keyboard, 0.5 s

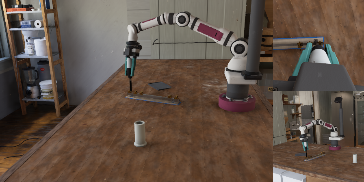R -55 379 1480, -15 97 -21, -81 0 58, 30. Camera 516, -1 31 95, 100 4 0

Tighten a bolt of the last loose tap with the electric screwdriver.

> f1 x30
